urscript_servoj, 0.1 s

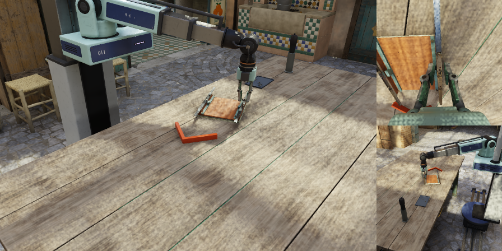R joints -26 80 106 106 0 -80 91, 641 286 61, -1 0 -100, 91 41 -1, 21. Torso joints 680. Base. Camera 1292 -750 610, -60 63 -50, 73 68 0
servoj([-0.4527, 1.3880, 0.106, 0.106, -0.0047, -1.3951, 1.5963])
rq_move(198)
set_torso([0.680])
set_base([0.000, 0.000, 0.0000])

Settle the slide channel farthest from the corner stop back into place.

servoj([-0.4271, 1.3894, 0.105, 0.105, 0.0057, -1.3925, 1.5762])
